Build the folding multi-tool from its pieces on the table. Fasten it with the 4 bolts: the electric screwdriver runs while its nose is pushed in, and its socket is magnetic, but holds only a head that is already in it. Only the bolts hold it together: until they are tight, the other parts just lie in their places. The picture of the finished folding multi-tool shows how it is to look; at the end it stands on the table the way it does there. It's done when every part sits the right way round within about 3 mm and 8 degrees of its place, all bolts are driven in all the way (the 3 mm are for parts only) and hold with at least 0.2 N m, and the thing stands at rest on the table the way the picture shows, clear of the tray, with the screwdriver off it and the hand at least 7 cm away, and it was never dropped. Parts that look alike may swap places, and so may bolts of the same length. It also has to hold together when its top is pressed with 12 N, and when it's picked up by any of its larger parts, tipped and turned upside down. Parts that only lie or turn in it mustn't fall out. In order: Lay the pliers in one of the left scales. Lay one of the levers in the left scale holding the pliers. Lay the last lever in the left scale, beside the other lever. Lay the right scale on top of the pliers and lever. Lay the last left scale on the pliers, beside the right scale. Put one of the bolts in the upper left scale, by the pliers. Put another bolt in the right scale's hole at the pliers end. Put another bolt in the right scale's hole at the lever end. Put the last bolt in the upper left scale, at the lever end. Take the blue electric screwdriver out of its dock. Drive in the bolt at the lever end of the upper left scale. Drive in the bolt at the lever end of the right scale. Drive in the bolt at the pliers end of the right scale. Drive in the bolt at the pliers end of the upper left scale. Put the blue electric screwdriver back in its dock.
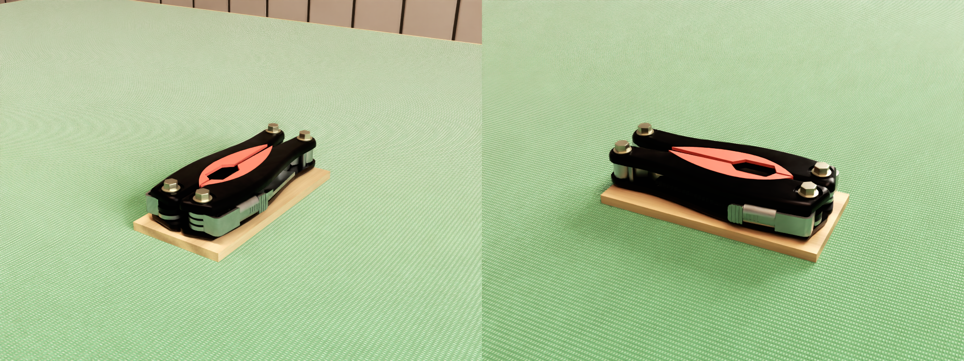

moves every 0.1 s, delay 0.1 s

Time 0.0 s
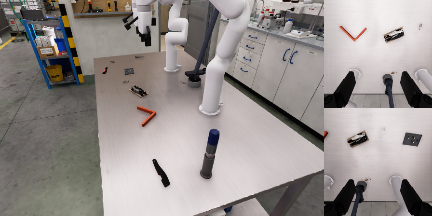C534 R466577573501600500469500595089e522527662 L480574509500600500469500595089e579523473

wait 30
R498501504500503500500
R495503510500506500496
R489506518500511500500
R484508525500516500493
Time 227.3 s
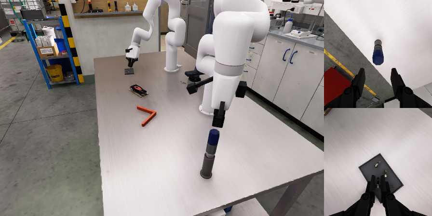C534 R435649627476581446409500541011e514523640 L547593365500600500529500596054e574523469

R499489500
R500494500500500500500
hold
hold
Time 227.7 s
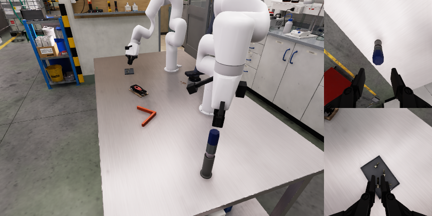C534 R434645627476581446409500541011e521523644 L547593365500600500529500596054e574523469

hold
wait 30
R500500498500499500500
R500499493501497499500
R501498485503494498500
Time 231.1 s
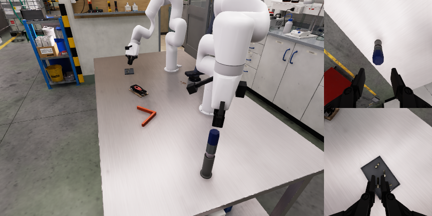C534 R434645627477581446408500540011e521523644 L547593365500600500529500596054e574523469

R500495474505489496500
R500493466506484494500
R503494458508480493500
R507496454510478492500
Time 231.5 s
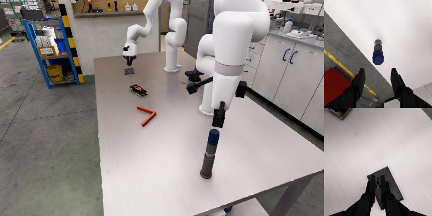C534 R435643614492586450402504522011e519523642 L547593365500600500529500596054e574523469

R508495450513476492500
R510495453515477493500
R513495453517477494500
R515496455518477496500
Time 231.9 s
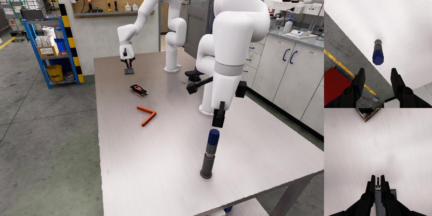C534 R439641594517594470402514489011e513523635 L547593365500600500529500596054e574523469

R518498453520476499500
R521502453521477501500
R523503453522477504500
R524503454522477507500
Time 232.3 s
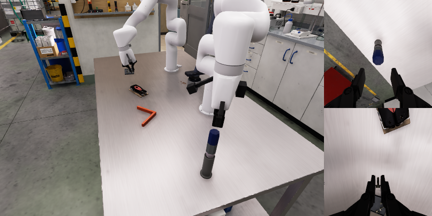C534 R447641573522597507411523461011e508525624 L547593365500600500529500596054e574523469

R523503455520479511500
R521503456517481514500
R524502455514481516500
R526500456511482517500e513510470
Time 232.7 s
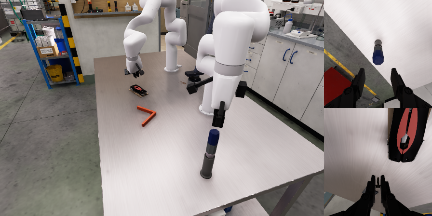C534 R457642554498593538422522442011e506529610 L547593365500600500529500596054e574523469

R527498455509483518500
R528498455506484519500
R526501459503485518500
R524503464502487516500
